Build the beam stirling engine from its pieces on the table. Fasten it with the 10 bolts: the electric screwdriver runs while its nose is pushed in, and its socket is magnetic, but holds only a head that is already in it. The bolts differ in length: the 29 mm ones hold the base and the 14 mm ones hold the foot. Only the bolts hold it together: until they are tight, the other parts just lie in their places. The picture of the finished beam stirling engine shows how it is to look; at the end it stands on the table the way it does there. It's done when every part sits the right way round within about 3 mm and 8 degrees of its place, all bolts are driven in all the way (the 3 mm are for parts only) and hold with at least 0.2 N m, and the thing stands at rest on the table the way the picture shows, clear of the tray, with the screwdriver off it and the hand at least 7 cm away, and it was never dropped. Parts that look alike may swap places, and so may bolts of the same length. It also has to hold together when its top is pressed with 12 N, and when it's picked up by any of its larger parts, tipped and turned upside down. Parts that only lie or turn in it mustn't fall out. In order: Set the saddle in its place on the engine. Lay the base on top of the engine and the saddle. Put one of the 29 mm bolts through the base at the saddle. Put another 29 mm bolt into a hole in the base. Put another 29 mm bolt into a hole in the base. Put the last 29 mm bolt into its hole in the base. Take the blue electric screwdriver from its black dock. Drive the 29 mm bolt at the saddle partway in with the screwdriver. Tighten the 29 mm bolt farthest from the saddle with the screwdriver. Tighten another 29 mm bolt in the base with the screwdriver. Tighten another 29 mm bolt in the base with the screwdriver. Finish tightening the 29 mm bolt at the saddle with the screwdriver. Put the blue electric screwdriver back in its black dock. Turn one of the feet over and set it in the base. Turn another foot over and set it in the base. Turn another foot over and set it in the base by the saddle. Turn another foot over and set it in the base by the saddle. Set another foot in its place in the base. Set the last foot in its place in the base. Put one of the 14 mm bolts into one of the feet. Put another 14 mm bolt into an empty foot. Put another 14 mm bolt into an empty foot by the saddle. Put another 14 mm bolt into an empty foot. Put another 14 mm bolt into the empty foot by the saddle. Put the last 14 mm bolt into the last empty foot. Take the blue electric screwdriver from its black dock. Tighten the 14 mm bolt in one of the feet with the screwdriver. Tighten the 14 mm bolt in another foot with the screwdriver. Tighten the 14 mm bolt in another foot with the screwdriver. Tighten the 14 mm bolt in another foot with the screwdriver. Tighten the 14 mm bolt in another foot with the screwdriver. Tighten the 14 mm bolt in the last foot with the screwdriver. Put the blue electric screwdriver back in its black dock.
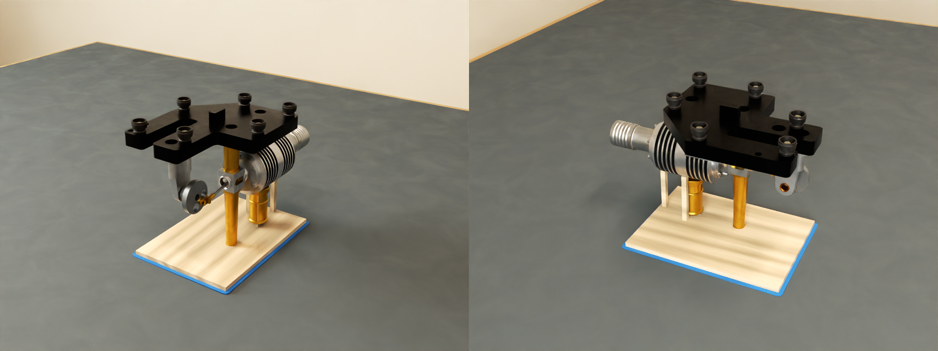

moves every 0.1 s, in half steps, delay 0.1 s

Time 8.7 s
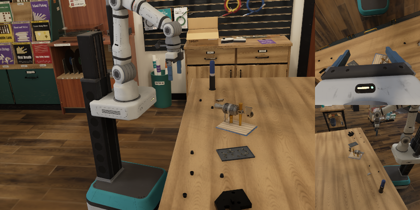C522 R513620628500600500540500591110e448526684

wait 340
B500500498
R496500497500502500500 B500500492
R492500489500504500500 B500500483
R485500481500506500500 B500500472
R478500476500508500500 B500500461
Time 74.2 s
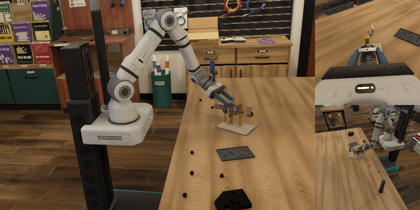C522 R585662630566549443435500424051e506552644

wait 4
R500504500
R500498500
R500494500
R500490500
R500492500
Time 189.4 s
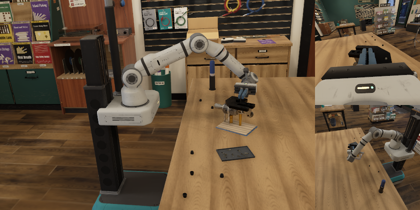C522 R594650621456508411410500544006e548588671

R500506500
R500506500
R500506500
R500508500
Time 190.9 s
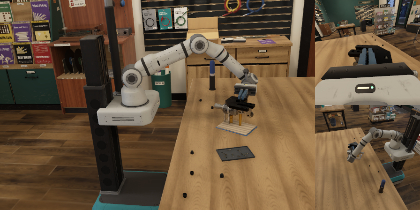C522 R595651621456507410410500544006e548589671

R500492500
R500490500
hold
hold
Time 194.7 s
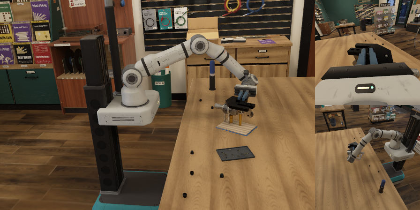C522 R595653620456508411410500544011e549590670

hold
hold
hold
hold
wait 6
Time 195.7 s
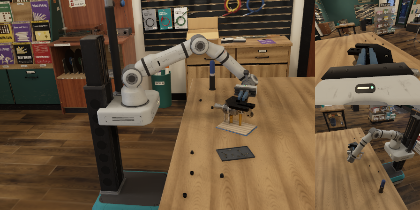C522 R595653620456508411410500544011e549590670

hold
hold
hold
hold
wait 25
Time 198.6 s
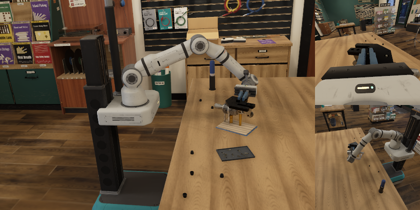C522 R595653620456508411410500544011e549590670

hold
hold
hold
hold
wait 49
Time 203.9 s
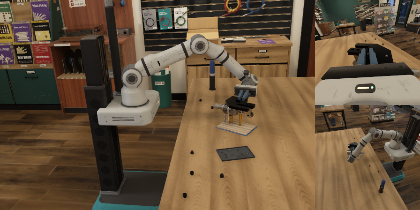C522 R595653620456508411410500544011e549590670

R500498500
R500490500
R500476500
R496466493504504498500
R492464484509512495500
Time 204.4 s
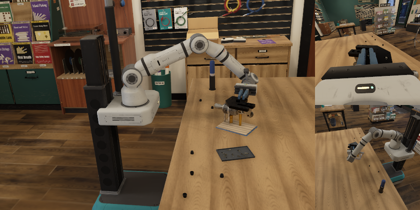C522 R595650620456508411410500544011e548589670

R484470466517528489500
R476476447525544482500
R471488432529552478500
R468496427530554475500
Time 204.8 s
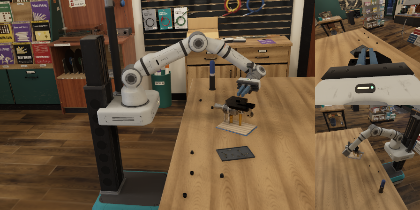C522 R591644612438524425423500563011e547585663

R470504427528554472500
R473506428524556469500
R475512427522556468500
R476518429520554465500
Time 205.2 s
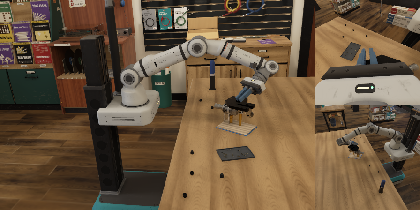C522 R585645597423550460453499588011e545587646

R479526430516554462500
R481528431512554462500
R483536430507554462500
R486542431504554461500
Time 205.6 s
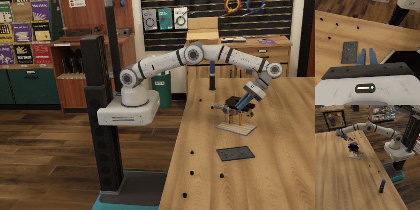C522 R581651583431572495489496599011e541591628

R487546432502554461500
R490548435499554460500
R494552438495554460500
R495556439490554460500
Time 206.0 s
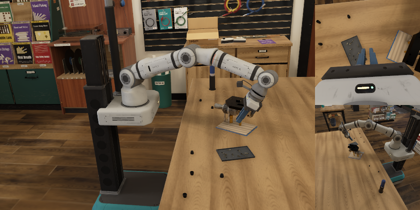C522 R579661569456588518526493596011e532591613

R497562443487552462500
R495564448483550464500
R497562456483546468500
R498556462483540473500
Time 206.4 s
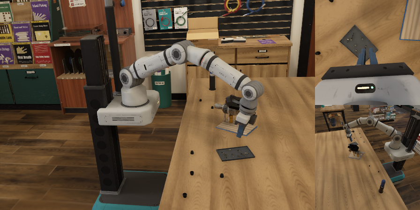C522 R578674558488597520558491581011e523584606

R499546473485528481500
R498538483490516490500
R500528491495508496500
R500524496
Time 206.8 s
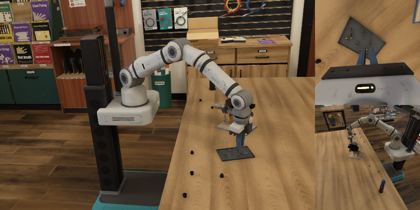C522 R578683553502599512571490570011e519581604

R502514499
hold
hold
hold
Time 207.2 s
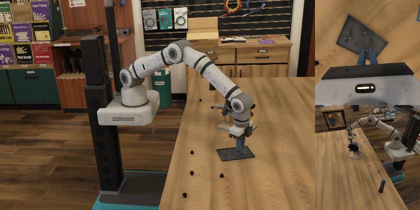C522 R578686553503599512571490570011e519583603

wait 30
R498502501
R498510501
R496518502500498500500
R496518502
R496512502
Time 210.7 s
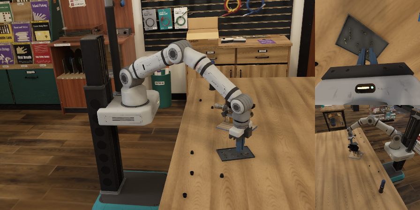C522 R578688553503599512571490570011e519583603

hold
R500502500
hold
hold
hold
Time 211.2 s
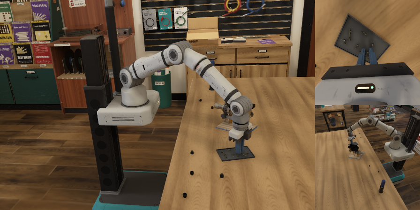C522 R578689553502599512570490570011e520584603

hold
R500500500
R500504500
R500506500
R501506502
R501506502
R500506500
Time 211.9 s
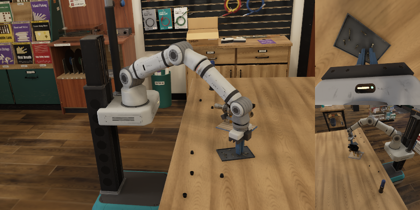C522 R578690553502599512570490570011e520585602

R500506500
R500506500
R501506502
R500506500
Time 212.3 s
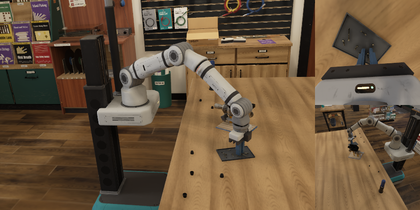C522 R578692553502599512570490570011e520585602

hold
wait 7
R500506500500500500489
hold
hold
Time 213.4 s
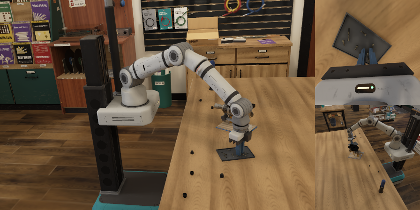C522 R578692553503599511571490570007e520586602

hold
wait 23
R502500504
R502488504
R501472506504502503500
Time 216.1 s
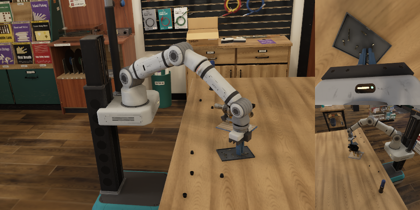C522 R578692553502599512571490570006e520585602

R499456507508508507500
R502444512516518514500
R503432523526530523500
R506424533533536528500
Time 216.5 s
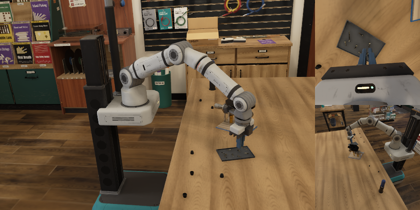C522 R578682556497598520577490563006e520584603

R509420538537538528500
R514422543541538526500
R516422548542538523500
R521426552544538519500
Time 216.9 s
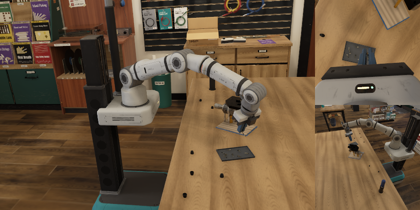C522 R581666564488588546592493537006e523593600

R525426555544540515500
R528430557547540511500
R530430561548538509500
R531438563548538506500
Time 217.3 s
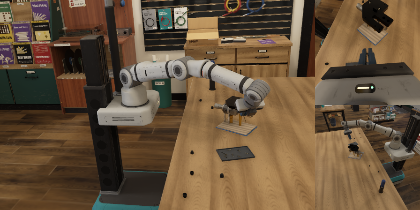C522 R586650575497569573599495509006e524601598

R534448564548538501500
R537460569548540497500
R541470573546540493500
R542480575545538492500
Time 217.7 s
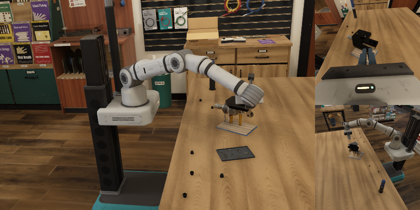C522 R594640589518541590598498482006e521593599

R544490570544536488500
R539502561540534486500
R533510550534532487500
R524518537524524490500
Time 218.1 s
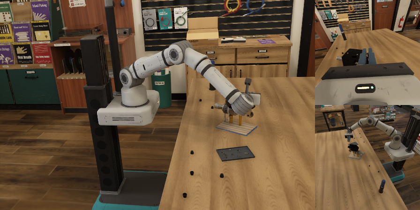C522 R602639602542511590591499458006e520584603

R514522522514514492500
R506524511507506496500
R500520504
R499514503
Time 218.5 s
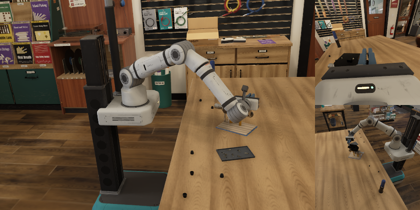C522 R605643606550501586586499450006e522584605

hold
R500502500
hold
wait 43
R498504501501500502500
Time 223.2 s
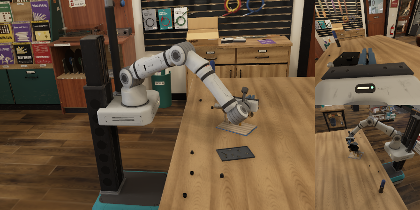C522 R605645606550501586586499450006e522586604

R499510503504500503500
R499512503504500503500
R499512503502500504500
R499506503
